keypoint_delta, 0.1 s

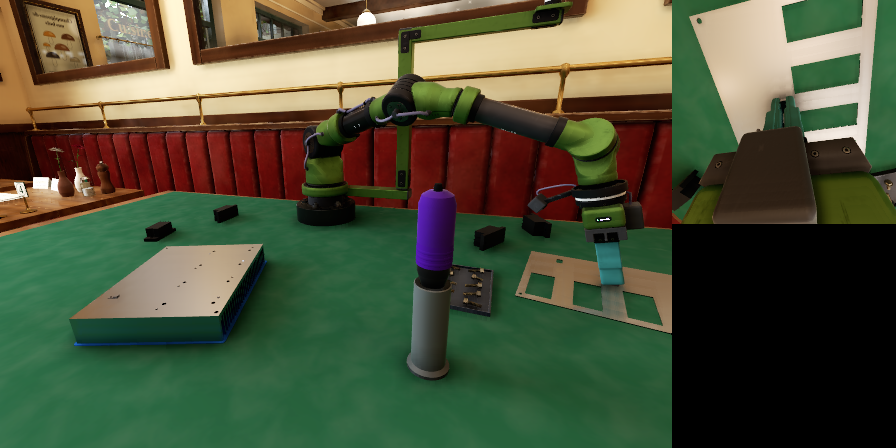R 441 264 488, 22 96 -16, -58 0 -81, 7. Camera 283, -1 31 95, 100 4 0

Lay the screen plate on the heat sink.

R500498500496500494504500506
